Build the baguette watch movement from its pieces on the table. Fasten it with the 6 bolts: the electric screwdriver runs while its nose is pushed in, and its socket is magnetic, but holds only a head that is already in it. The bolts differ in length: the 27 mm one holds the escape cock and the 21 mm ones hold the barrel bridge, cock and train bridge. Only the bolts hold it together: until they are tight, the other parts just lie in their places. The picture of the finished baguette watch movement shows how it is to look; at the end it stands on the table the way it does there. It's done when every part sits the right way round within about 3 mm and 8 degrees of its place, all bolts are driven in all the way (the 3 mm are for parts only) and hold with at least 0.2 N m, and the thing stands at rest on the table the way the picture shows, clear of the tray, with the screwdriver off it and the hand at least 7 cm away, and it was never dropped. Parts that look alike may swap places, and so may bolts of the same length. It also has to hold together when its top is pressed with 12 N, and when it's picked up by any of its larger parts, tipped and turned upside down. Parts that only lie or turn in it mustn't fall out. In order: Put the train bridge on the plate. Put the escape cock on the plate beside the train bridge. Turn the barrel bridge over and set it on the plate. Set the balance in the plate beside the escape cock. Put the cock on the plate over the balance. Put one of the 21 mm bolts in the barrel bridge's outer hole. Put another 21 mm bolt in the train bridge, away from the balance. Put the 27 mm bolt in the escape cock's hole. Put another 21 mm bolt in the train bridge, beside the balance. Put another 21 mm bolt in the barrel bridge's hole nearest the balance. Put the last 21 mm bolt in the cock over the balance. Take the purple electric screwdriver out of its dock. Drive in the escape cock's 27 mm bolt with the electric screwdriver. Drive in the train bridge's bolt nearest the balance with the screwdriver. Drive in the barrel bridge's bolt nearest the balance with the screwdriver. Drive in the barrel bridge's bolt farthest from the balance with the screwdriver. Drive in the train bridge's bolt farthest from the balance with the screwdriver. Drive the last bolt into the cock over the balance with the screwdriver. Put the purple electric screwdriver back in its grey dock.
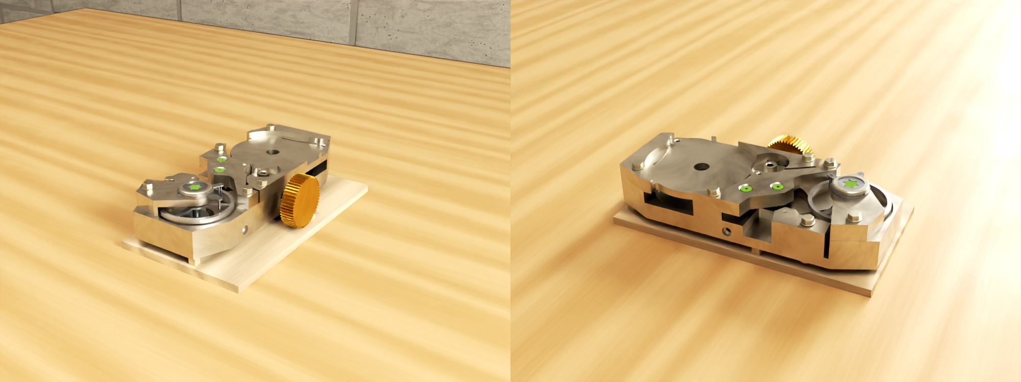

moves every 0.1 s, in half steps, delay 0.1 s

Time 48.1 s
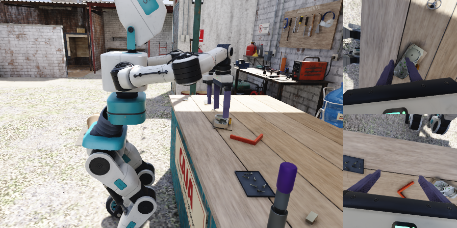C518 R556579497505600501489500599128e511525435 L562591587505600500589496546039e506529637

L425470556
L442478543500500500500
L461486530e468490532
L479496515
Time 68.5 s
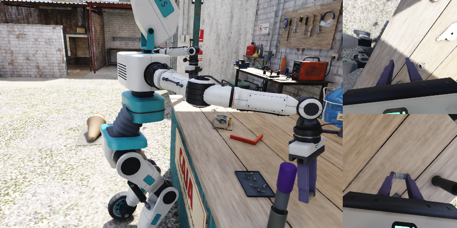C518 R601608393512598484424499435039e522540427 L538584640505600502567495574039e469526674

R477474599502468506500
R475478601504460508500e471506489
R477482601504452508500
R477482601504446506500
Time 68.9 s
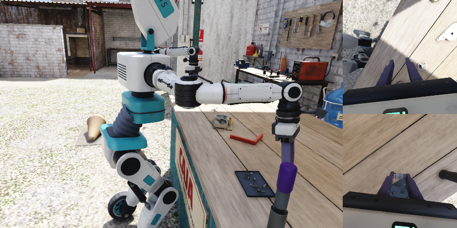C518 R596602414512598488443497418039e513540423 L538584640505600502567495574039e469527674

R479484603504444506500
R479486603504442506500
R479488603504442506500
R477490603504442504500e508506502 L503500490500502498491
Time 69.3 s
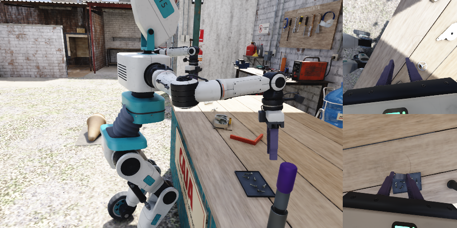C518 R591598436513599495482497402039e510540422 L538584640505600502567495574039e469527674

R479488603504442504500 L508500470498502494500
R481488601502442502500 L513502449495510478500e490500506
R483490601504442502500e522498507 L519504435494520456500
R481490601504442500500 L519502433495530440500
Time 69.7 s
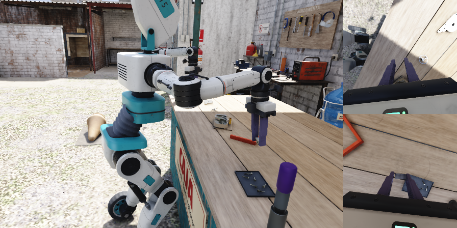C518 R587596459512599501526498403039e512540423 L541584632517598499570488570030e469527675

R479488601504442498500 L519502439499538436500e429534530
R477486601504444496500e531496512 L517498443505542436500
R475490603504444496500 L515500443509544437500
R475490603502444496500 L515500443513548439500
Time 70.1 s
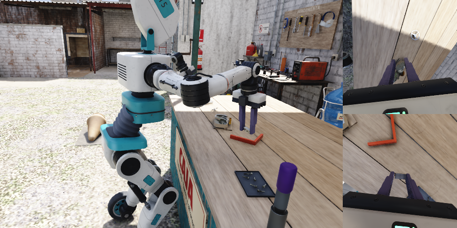C518 R582593481512599509565499424039e518540425 L545585619559580490573452548030e455534680

R475486603502444496500 L515498443515550443500e448540511
R475486603504444494500e549488528 L515500443513554445500
R479488603504444492500e550474530 L519500443511556447500
R478492621505432490500e560472539 L517500441509558447500
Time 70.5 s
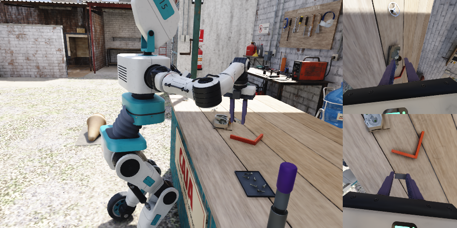C518 R578589500512598514587497451039e528541430 L548584606580552469558420515030e445543683

R474494629501426488500e571480551 L519506445505558448500
R478490611501440488500 L521500447499556446500
R477492601505446490500e557492549 L521500441491556446500
R479490601505446488500 L525502433488548453500
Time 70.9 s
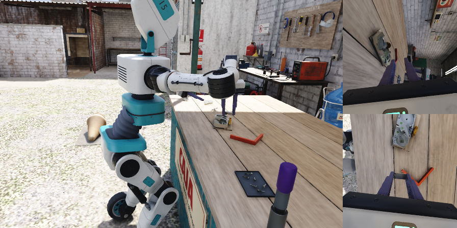C518 R572589526511597521599489499039e541536440 L552584593574521436524403495030e444552682

R481494601503452488500 L530504424486532465500
R481494601503460490500 L530502426489518479500
R479492601504466492500 L523496447
R479490599504474494500 L512496469500500498500
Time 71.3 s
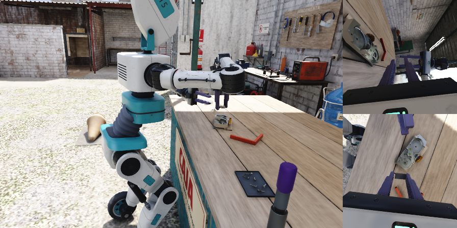C518 R568587549510596526593481533039e554535454 L558585578560500420500400501030e458565676

R481488593502484494500 L505498490
R484492575502492496500
R489496555502496498500 L500500502500500500500
R494500532
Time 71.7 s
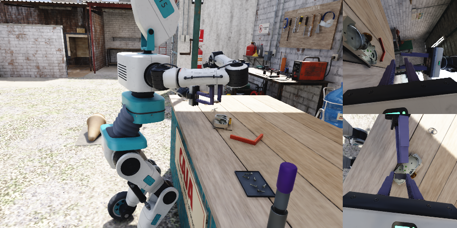C518 R564585567511595528588477543039e562532473 L559585575560500420500400500030e461568674

L500500500
hold
hold
hold
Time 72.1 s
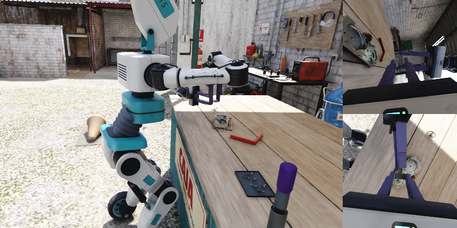C518 R563585570511595529587477543039e564532476 L559585575560500420500400500030e461568674

hold
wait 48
L504500494502500500500
L507498488504500502500
L509500484504500502500
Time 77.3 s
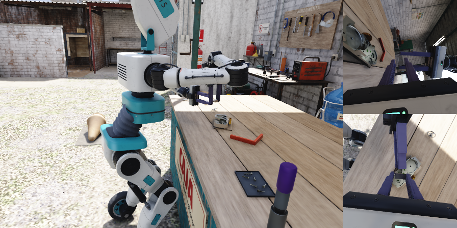C518 R563585570511595529587477543039e564532476 L560584574560500420500400499030e462567674

L507502484
L505500488
L505500490
L504500492
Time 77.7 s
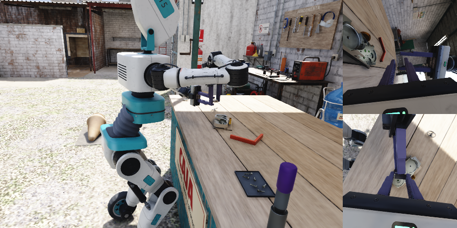C518 R563585570511595529587477543039e564532476 L561585571560502420500400498030e464567673

L502500494
hold
hold
hold
L500500500
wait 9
L500498500500500500470
hold
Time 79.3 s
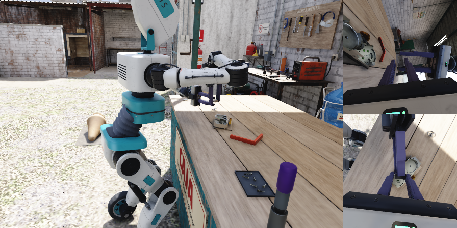C518 R563585570511595529587477543039e564532476 L562585570560502420501400498030e465568672

L502498498
hold
hold
hold
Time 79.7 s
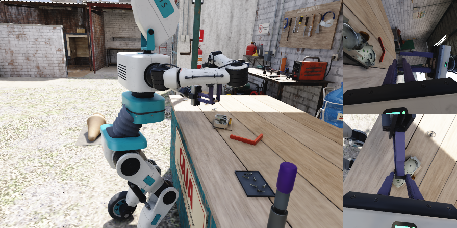C518 R563585570511595529587477543039e564532476 L562584570560502420500400498018e466568672

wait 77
R500500502500500500514
hold
hold
hold
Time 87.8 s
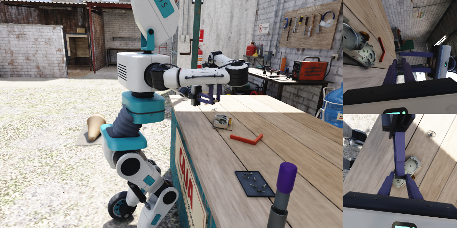C518 R563585570510595528587478543039e564532477 L562584570560502420500400498018e466568672

hold
hold
R498492498 L496500506
R494474496 L491498518
R500464490496500500500 L489486523
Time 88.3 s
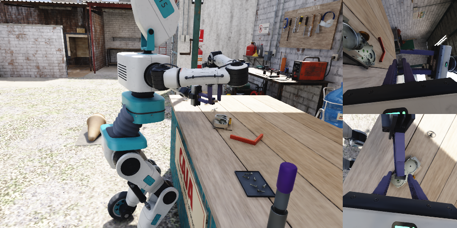C518 R563585570511595528587477543053e564532477 L562584570560502420501400498018e465568672

R525470473488500503500 L493460514
R550486459478500507500e500480508 L500440502
R566510455468500510500 L505434486
R564526461468502508500 L509442480
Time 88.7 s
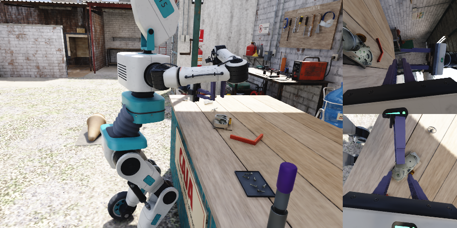C518 R568579564508598520588483545053e563528477 L561576573560502420501400498018e463561675

R551528471478502505500 L509458484
R531518480488500501500 L503472488
R514508491 L500486494
L500496500
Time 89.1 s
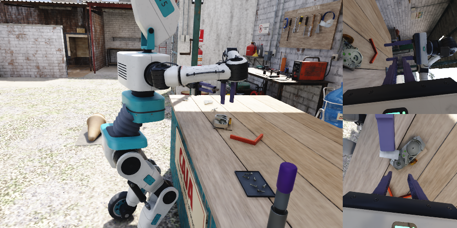C518 R579584558503600503589495546053e565528482 L562567570560502420501400498018e467556675

hold
hold
B500500499
R500500494500502500500 L502500496 B500500492
R501500480500504500500 L503500484500504500500 B500500478
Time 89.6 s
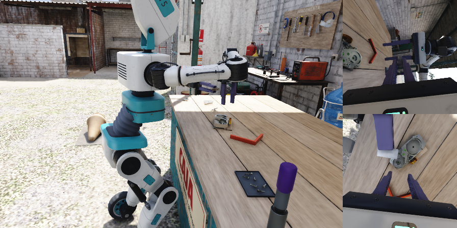C518 R579584557504600503589495546053e565528482 L562566569560502420501400498018e467556675

R504500462500508500500 L506500466500510500500 B500500462
R501500448502512500500 L508500454500512500500 B500500448
R497500446502512502500 L506500452500510500500 B500500439
R496500454500510502500 L500500458500510500500 B500500433
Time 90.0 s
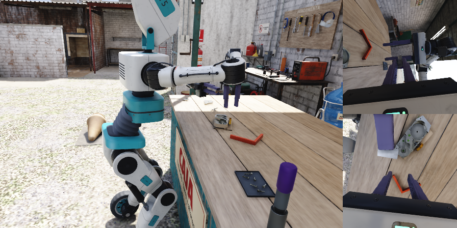C518 R580584537505600502595495531053e555529464 L565566551546502411500400498018e486555669

R494500468498508500500 L497500472 B500500431
R495498482 L497498486500504500500 B500500433
R498498498500500500500 L498498498500500500500 B500500440
R505500514500498500500 L503500512 B500500450
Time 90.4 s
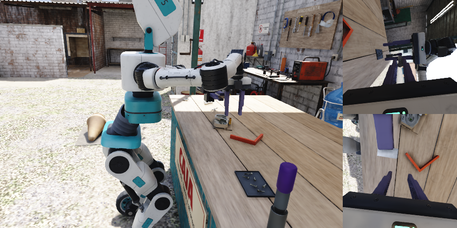C518 R573584503505600501600495505053e532530439 L562566521521502402500400498018e515554655

R511500527500494500500 L507500526500494500500 B500500462
R516500539500490500500 L510500538500490500500 B500500477
R518500547500488500500 L512500545500488500500
R521500551498488500500 L512500545500488500500
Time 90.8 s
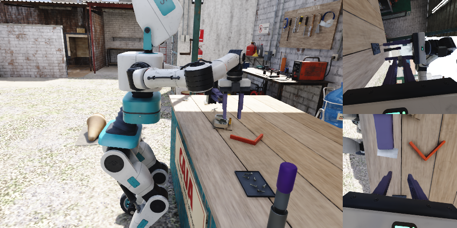C518 R569584494505600501600495497053e522530433 L560566513514502401500400498018e525555650

R516500541498492500500 L510498536498492500500
R509500522500494500500 L505500520
L500500506500498498500
hold
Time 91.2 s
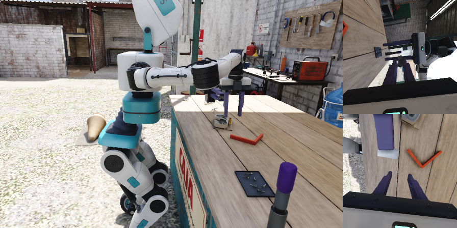C518 R572584502505600501600495504053e527529440 L562566521520502402500400498018e520556656

R500500500
hold
hold
R500500502 L500500502
R500500500 L500500500
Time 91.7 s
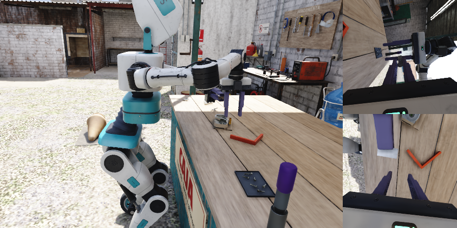C518 R572584502505600501600495504053e527529440 L562566521521502402499400498018e520557656

hold
L500494498
L500478500
L500470510502502498500
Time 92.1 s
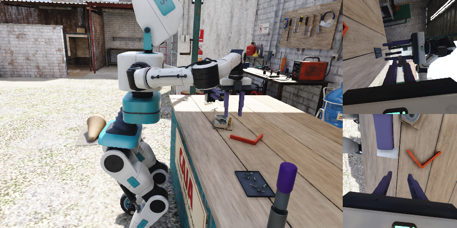C518 R572584502505600501600495504053e527529440 L562565521521502402499400498018e520556656

L504478532508506496500
L507494552516518491500
L509516562527534481500e500390504
L511534564537548470500
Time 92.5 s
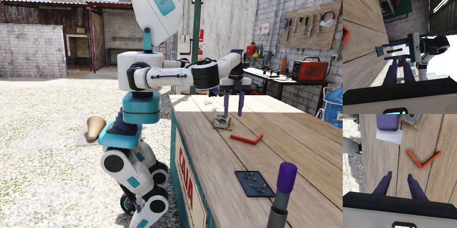C518 R572584502505600501600495504053e527529440 L563562529512509401492401491018e519543660

L509542562540556464500
L507542556536558458500
L507542552530558452500
L506544550528556451500
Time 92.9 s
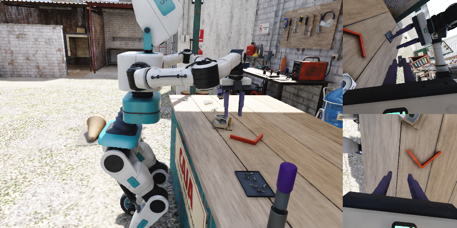C518 R572584502505600501600495504053e527529440 L564571542479536409457413475018e524527653

L506544550525554447500
L506544548523554445500
L504544548525550443500e507466472
L504546546529546440500
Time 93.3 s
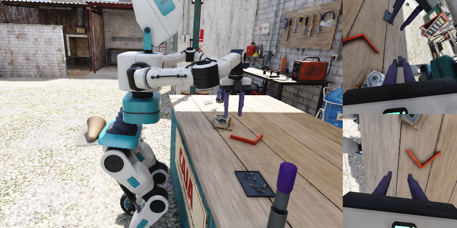C518 R572584502505600501600495504053e527529440 L566580553466563430419442487018e529523644

L504546544533544442500
L506548544537542444500
L504558542541538448500
L502566540542534456500
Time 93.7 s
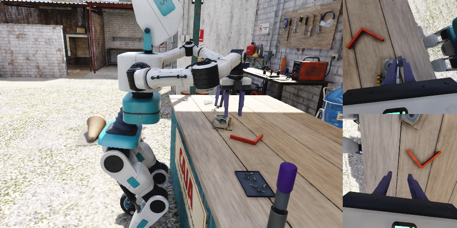C518 R572584502505600501600495504053e527529440 L567591563482590460402483508018e527514641

L502574532533524470500
L501572522519512485500
L501556512508504494500e514522497
L500534504
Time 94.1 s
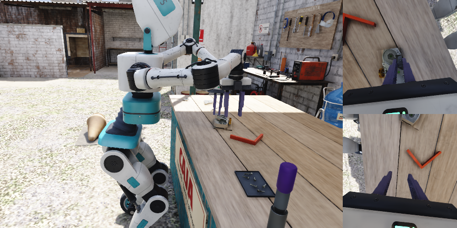C518 R572584502505600501600495504053e527529440 L567606569495598481402499521018e528509636

L500514502
hold
hold
hold
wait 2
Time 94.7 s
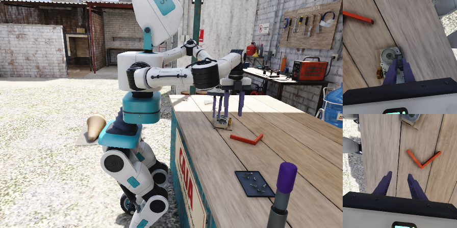C518 R572584502505600501600495504053e527529440 L567609569496598481402500521018e529512637

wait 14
L502504500
L502508498500502500500
L502512498
L502514498
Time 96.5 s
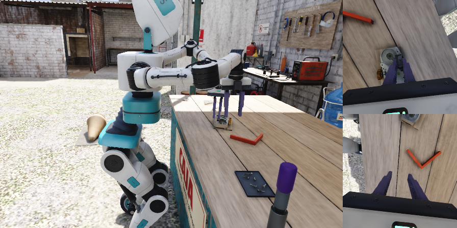C518 R572584502505600501600495504053e527529440 L568611569495598481402500522018e529513636

L500512500
L498508500
L498506498
L500506498
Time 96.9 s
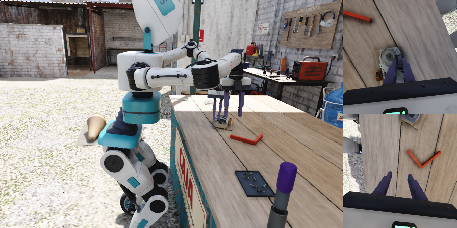C518 R572584502505600501600495504053e527529440 L568613569496598481402500522018e530514636

L500504500
L500502500
hold
L500502500
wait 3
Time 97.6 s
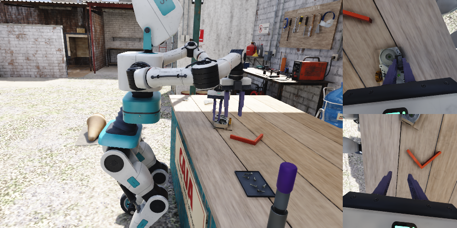C518 R572584502505600501600495504053e527529440 L568614569496598481402500522018e530515636

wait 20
L500500498500500500515
L500500498500500500507
hold
hold
hold
hold
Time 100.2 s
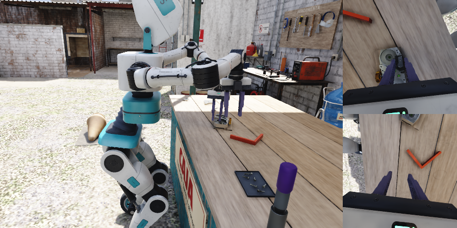C518 R572584502505600501600495504053e527529440 L568614569496598482402500522025e530515635

hold
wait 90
L500490500
L500476502500500500540
L501458516500498500540
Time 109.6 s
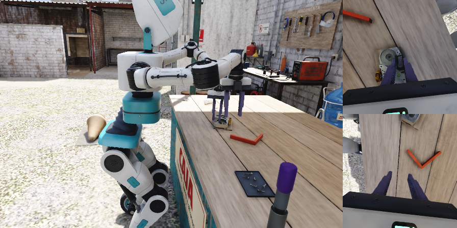C518 R572584502505600501600495504053e527529440 L568613569496598481402500522025e530514636

L504450536500496500540
L509454564502492502540
L512466587502484502540
L513476601504474502540e459506566
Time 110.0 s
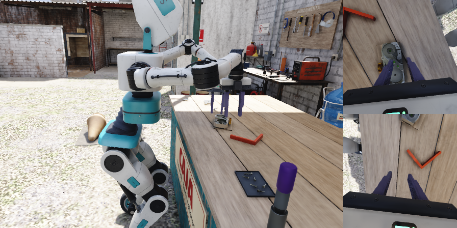C518 R572584502505600501600495504053e527529440 L569603577496598482402499519057e525510642

L509484606504466502535e457518566
L507488604506460502500e457520562
L507492600506456502500e459522556
L507494600506456502500e460524550
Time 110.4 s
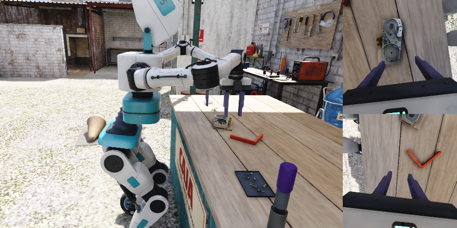C518 R572584502505600501600495504053e527529440 L571599599499599484400498494101e516513657

L509498602506456502500
L509498604504454502500
L509498604504454500500e460524536
L507500604504454500500
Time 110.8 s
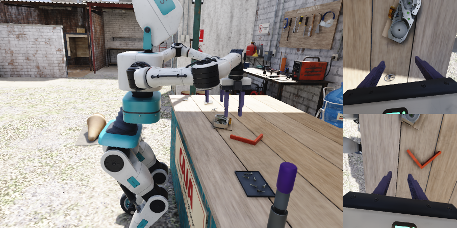C518 R572584502505600501600495504053e527529440 L573598621503599487408498460101e506518667

L505502604502456500500
L509502604502456498500
L511506604502456498500e475524519
L511508604502456500500
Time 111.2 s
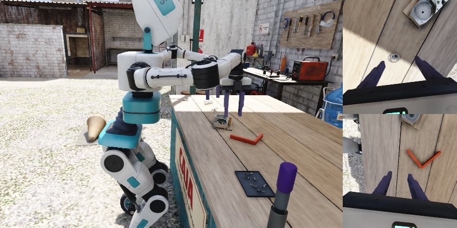C518 R572584502505600501600495504053e527529440 L574598644508599490427499431101e498523674

L509508604502454498500
L509508602502454496500
L509510600500456496500
L509512602500456498500
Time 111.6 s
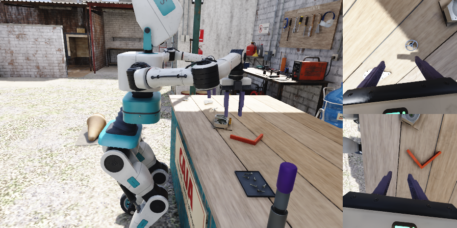C518 R572584502505600501600495504053e527529440 L576600667512599494455500411101e494527676

L511516604500458496500
L511522604500466496500
L511528602500472496500
L510538588502480498500
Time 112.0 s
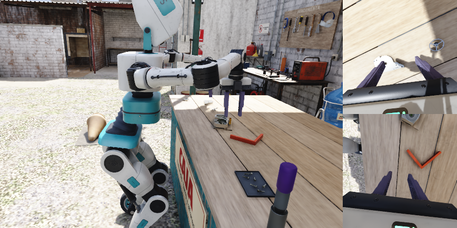C518 R572584502505600501600495504053e527529440 L578604690515599496484499401101e495530676

L510548572502490498500
L508548542502496498500
L505540516
L502522502
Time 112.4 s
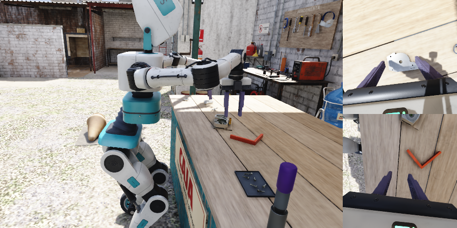C518 R572584502505600501600495504053e527529440 L580613705517599498495499400101e502535673

hold
hold
hold
hold
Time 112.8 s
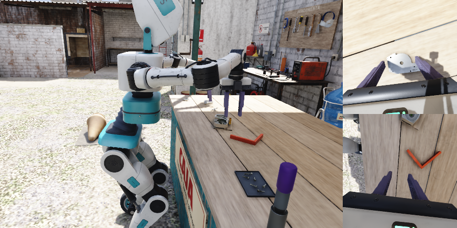C518 R572584502505600501600495504053e527529440 L580616705517599499494500400101e503536673

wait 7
L500504500
L500512500
L500520500
L500520500
